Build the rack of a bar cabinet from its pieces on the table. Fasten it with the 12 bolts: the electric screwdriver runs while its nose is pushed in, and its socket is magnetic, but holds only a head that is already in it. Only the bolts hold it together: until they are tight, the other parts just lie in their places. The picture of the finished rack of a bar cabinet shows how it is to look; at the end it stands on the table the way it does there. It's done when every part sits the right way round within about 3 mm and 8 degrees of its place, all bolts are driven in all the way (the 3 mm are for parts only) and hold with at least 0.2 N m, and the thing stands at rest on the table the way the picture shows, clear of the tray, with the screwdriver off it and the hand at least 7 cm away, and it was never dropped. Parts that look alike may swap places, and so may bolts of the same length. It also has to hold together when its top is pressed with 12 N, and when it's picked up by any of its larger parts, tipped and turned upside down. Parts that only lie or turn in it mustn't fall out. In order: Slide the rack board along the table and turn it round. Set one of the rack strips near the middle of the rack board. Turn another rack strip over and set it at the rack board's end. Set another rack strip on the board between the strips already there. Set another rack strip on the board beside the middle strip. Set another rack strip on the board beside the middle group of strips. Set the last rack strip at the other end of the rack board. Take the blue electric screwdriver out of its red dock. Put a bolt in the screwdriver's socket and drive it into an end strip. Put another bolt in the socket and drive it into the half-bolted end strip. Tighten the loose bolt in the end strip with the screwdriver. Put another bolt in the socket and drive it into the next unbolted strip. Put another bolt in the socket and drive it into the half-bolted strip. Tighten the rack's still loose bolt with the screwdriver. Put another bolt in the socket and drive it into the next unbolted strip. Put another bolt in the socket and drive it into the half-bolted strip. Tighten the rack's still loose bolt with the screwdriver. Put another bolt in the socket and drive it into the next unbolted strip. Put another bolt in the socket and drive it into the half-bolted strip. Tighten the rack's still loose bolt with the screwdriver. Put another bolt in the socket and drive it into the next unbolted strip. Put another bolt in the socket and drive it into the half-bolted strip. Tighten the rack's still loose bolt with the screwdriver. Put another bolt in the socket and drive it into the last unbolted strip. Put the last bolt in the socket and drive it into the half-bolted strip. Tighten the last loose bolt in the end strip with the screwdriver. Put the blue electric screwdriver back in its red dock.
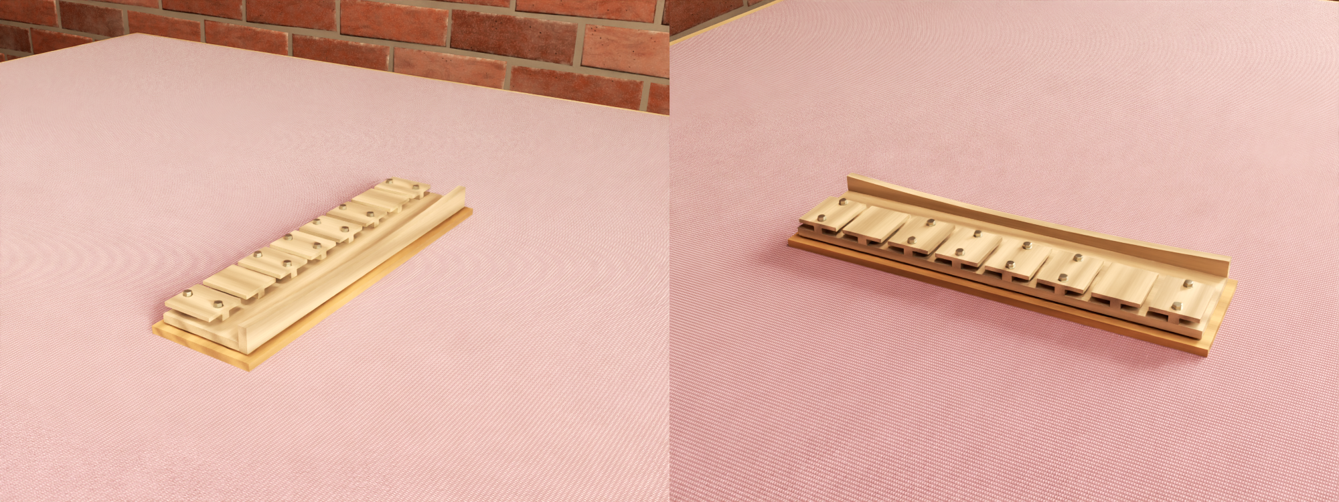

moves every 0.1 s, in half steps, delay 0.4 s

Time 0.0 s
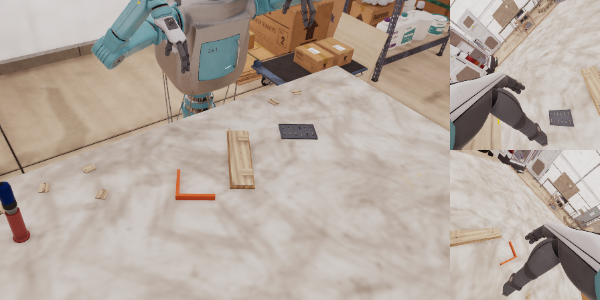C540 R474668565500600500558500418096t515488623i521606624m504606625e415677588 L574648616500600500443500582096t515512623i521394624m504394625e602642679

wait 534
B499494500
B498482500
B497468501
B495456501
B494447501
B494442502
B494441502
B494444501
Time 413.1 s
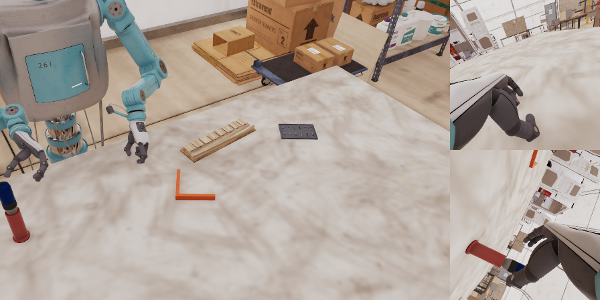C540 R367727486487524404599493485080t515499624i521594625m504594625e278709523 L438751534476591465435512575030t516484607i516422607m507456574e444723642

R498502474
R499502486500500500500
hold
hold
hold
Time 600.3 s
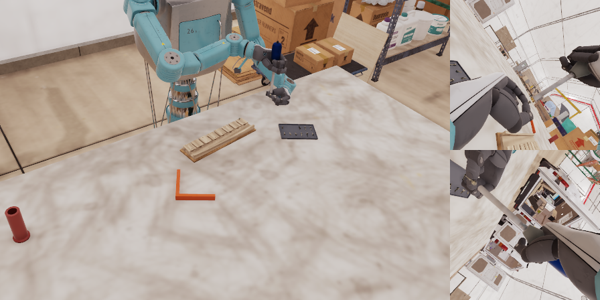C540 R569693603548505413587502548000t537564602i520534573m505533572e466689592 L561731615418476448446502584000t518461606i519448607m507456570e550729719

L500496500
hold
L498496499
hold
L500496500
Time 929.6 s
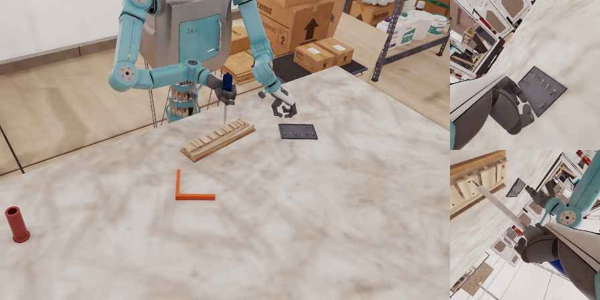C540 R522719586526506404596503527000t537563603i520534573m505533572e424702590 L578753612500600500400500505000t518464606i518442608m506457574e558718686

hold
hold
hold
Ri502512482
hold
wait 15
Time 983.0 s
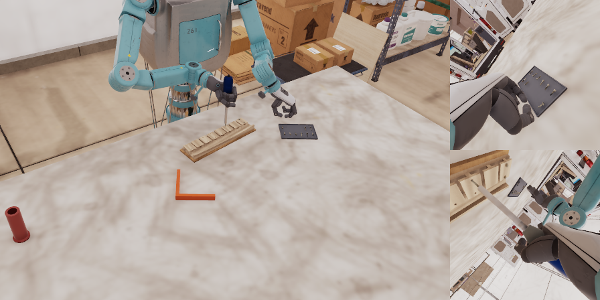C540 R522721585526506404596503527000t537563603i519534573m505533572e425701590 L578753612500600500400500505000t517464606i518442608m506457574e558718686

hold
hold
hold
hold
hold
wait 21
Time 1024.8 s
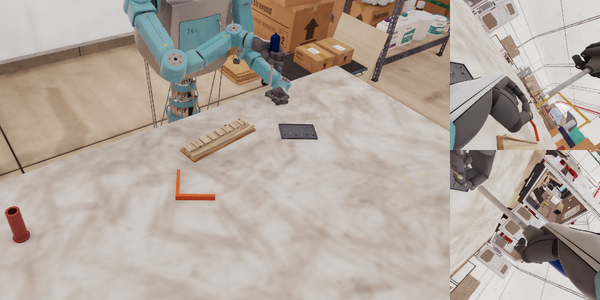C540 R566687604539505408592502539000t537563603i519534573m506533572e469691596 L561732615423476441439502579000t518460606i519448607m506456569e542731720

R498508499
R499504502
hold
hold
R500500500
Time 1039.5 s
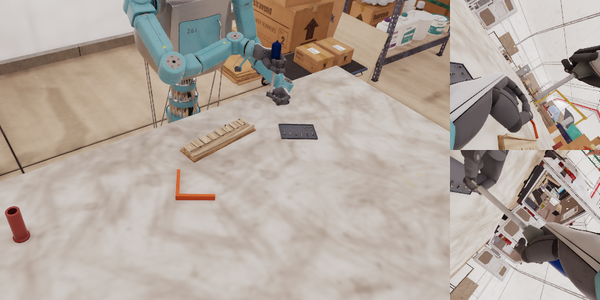C540 R568692603541505409591501541000t537563603i520534573m505533572e467694596 L562732616421476443441502581000t518460606i519448608m506456569e546730720

R491496495 L510506508501502498500t502487492i503512492m500500498
R485496490502502501500 L517508511502502497500t502485491i502513492m500500497
R475500484502504501500 L524508511506502490500t502487491i501512492
R458506477502504501500m501511485 L532508509512504479500t502492495i501506495m500500501
R444514469502506501500e451506477 L539504503518508467500t501502499i500496499m500500502
R432524462500510500500 L542500498525508455500t501507501i499491501
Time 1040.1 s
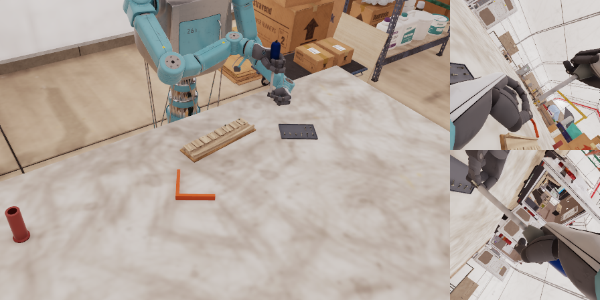C540 R566692602541505409591501541000t537563603i520534573m505533572e466694595 L563733617421477444442502581000t518458606i520449607m506456568e547730720

R424532460500512500500 L543498492531506444500m500500502
R418534462502512501500e426512484 L543498489531502440500t500506501m500500505e587450521
R420536463502512501500i502513482 L544500488530498437500i499498500m500500505
R427540466500510500500 L541502488530492437500
R439544471500508500500 L539506487529488436500
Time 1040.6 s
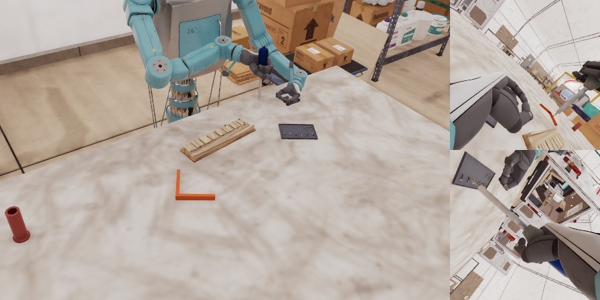C540 R552696594535505406594501535000t537563603i520534573m506533572e456696591 L572736618416509447447504585000t518462606i519444607m506456569e560726723

R447546475e445506499 L537512486529486436500e532472495
R459546479502504501500m500511485 L538520485531482440500
R468544484 L538528485536476447500
R475540488 L539532487541470454500
R484532491 L539532487544464462500
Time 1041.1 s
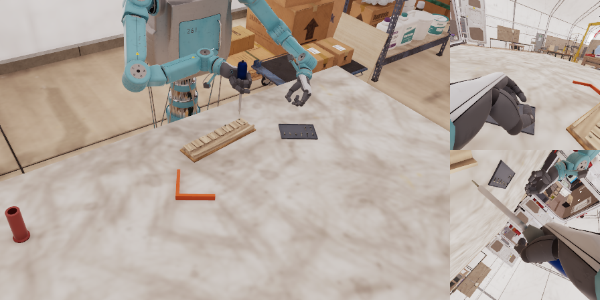C540 R533706585527505404596501527000t537563603i519534573m506533572e436699588 L584739615441567454447511584002t518466606i518440608m506456574e579712727

R490524494 L536530485545458472500
R497516498 L531528485544452479500
R500510500 L525522489537454484500
R499504502 L518518492527462488500
R499502502 L512514495520472493500
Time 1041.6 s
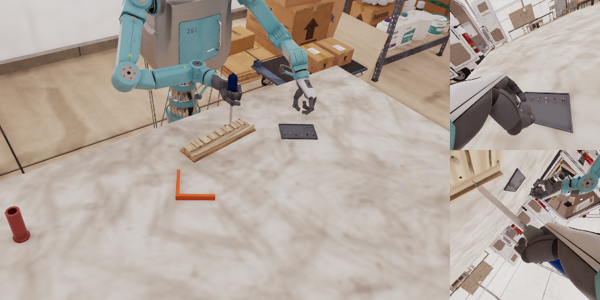C540 R526717581526505404597501526000t537563603i519534573m506533572e427701590 L596748612484596476431507572003t518466606i518440608m506456574e579713716

Rm499511485 L504508497512484495500
L501504498
L500504500503498499500
hold
hold
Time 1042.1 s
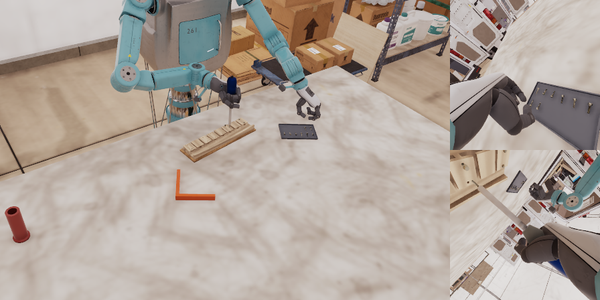C540 R526719581526505404597501526000t537563603i519534573m506533572e426702590 L602752610499600499411500546003t518466606i518440608m506456574e573713696

Rm500511485
hold
hold
Rm501511485
hold
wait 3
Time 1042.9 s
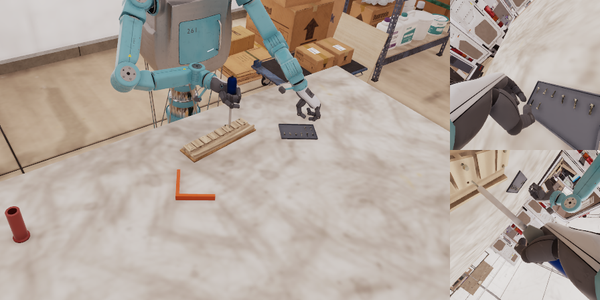C540 R526719581526505404597501526000t537563603i519534573m505533572e426702590 L602753610500600501410500544003t518466606i518440608m506456574e573713694

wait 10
Rm500511484
hold
hold
hold
hold
hold
hold
hold
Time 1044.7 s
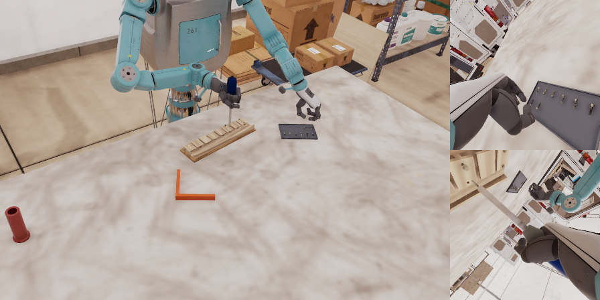C540 R526719581526505404597501526000t537563603i519534573m506533572e426702590 L602753610500600501410500544003t518466606i518440608m506456574e573713694

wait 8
Ri503512482
hold
hold
hold
hold
Rm499511485
hold
hold
Rm500511485
hold
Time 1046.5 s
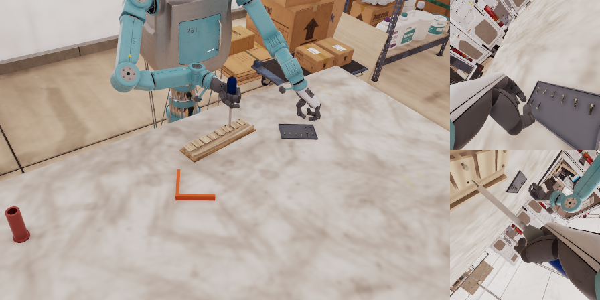C540 R526719581526505404597501526000t537563603i520534573m506533572e426702590 L602753610500600501410500544003t518466606i518440608m506456574e573713694

hold
hold
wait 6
Rm501511485
hold
hold
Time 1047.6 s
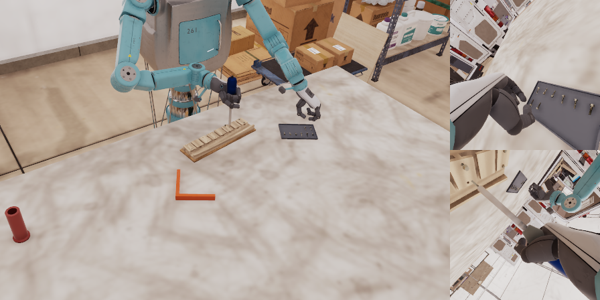C540 R526719581526505404597501526000t537563603i520534573m505533572e426702590 L602753610500600501410500544003t518466606i518440608m506456574e573713694

hold
hold
hold
Ri502513482m500511485
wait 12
Rm499511485
hold
hold
Rm500511485
hold
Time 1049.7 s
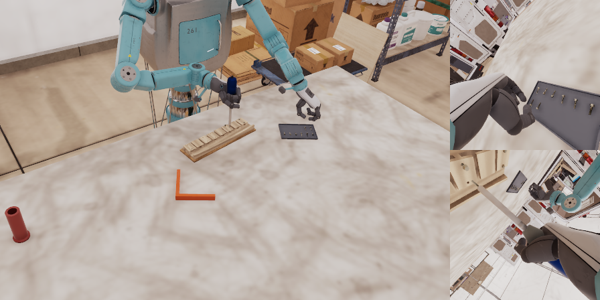C540 R526719581526505404597501526000t537563603i519534573m506533572e426702590 L602753610500600501410500544003t518466606i518440608m506456574e573713694

hold
hold
hold
hold
hold
Rm501511485
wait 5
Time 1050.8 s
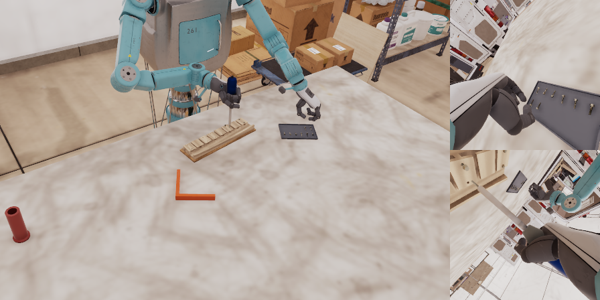C540 R526719581526505404597501526000t537563603i519534573m506533572e426702590 L602753610500600501410500544003t518466606i518440608m506456574e573713694

hold
Rm500511485
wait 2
R499500497
R500500491
R501500489
R501500494
R501500498
R500502500
R500502500
R500502500
R500502500
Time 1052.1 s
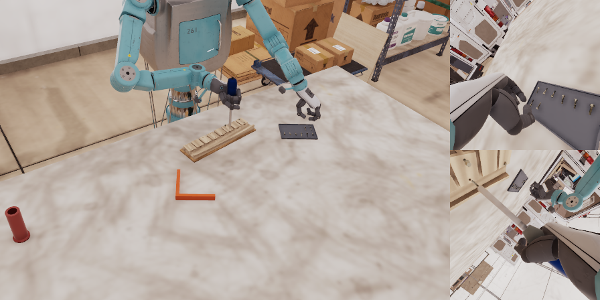C540 R526720580526505404597501526000t537563603i519534573m506533572e426702590 L602753610500600501410500544003t518466606i518440608m506456574e573713694

hold
R500502500
hold
R502502501
hold
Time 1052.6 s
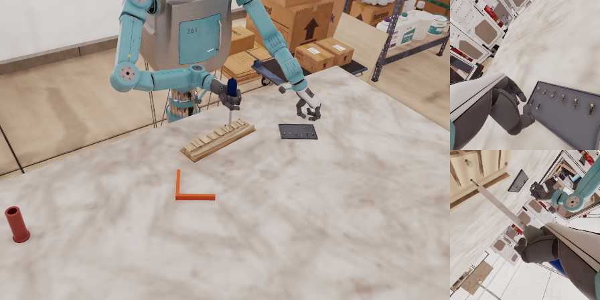C540 R526720579526505404597501526000t537563603i519534573m506533572e425702590 L602753610500600501410500544003t518466606i518440608m506456574e573713694

hold
R500500500
hold
hold
hold
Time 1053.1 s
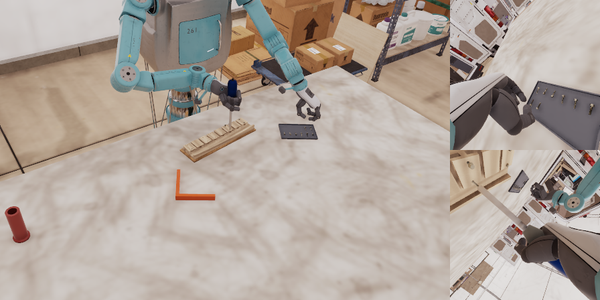C540 R526721579526505404597501526000t537563603i519534573m506533572e426702591 L602753610500600501410500544003t518466606i518440608m506456574e573713694

hold
hold
hold
Ri503512482
hold
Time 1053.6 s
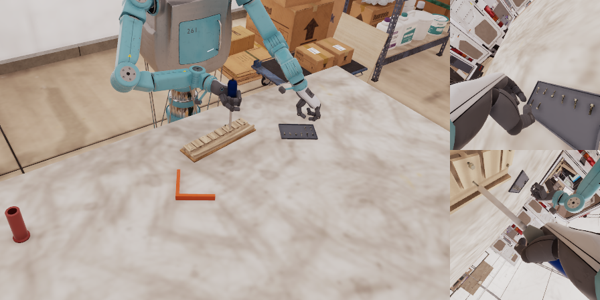C540 R526721579526505404597501526000t537563603i519534573m506533572e426702591 L602753610500600501410500544003t518466606i518440608m506456574e573713694

hold
Rm499511485
hold
hold
Rm500511485
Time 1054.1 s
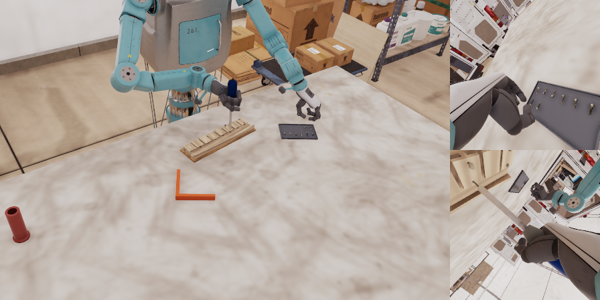C540 R526721579526505404597501526000t537563603i520534573m506533572e426702591 L602753610500600501410500544003t518466606i518440608m506456574e573713694

hold
hold
hold
hold
hold
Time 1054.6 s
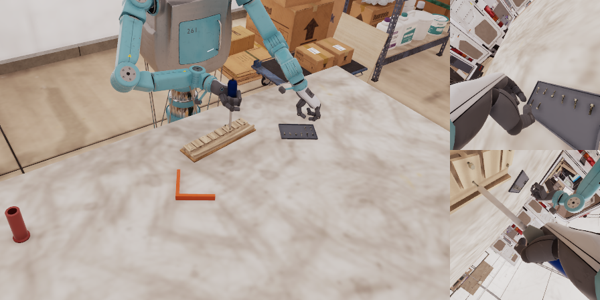C540 R526721579526505404597501526000t537563603i520534573m505533572e426702591 L602753610500600501410500544003t518466606i518440608m506456574e573713694

hold
hold
hold
hold
Rm501511485
